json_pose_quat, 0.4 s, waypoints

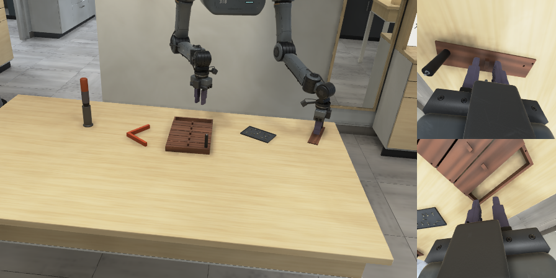R 330 -211 132, 0 0 -100, -71 -71 0, 25. L 491 344 30, -2 2 -100, 81 -58 -3, 28. Base. Camera 2061 -567 893, -85 20 -48, 20 98 6
{"right": {"position": [0.330, -0.211, 0.132], "rotation": [0.001, -0.924, 0.382, -0.002], "gripper": 0.025}, "left": {"position": [0.491, 0.344, 0.030], "rotation": [0.014, -0.890, -0.456, 0.005], "gripper": 0.028}, "base": [0.000, 0.000, 0.000]}

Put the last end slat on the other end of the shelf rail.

{"right": {"position": [0.330, -0.210, 0.132]}, "left": {"position": [0.491, 0.345, 0.022]}}
